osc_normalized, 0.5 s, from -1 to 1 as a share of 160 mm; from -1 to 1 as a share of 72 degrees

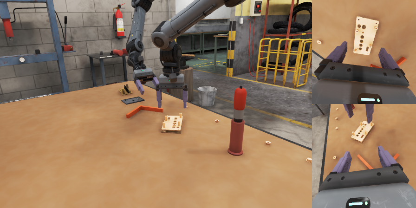R 330 -186 113, 5 82 -57, 100 -6 0, 80. L 339 12 95, -1 1 -100, 75 -66 -1, 94. Base. Camera 819 714 400, -47 -82 -33, -86 51 -4

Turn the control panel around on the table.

[0.000, 0.000, 0.000, 0.000, 0.000, 0.000, -0.70, -0.003, 0.002, -0.158, 0.000, 0.000, 0.000, -1.00, 0.000, 0.000, 0.000]
